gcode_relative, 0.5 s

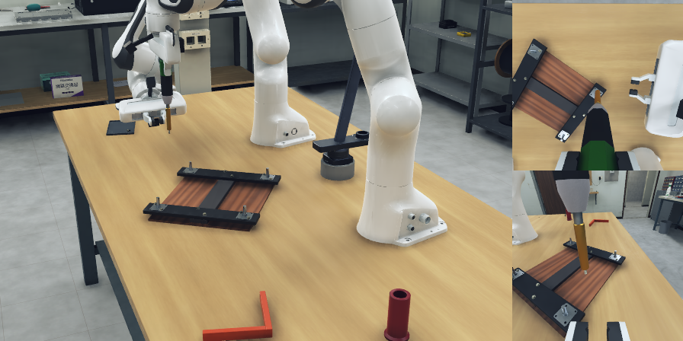R 478 -236 162, 5 96 -29, 100 -6 -3, 16. L 465 -148 337, 2 0 -100, 0 -100 0, 30. Camera 909 1616 789, -34 -86 -39, -93 38 -1

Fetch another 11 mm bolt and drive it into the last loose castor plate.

T1 G91 G1 X1.0 Y-114.0 Z-22.0 A-20.8 B4.4 C-15.1 S15.7
T2 G91 G1 X-49.2 Y20.8 Z-74.5 A0.0 B0.0 C0.0 S0.2
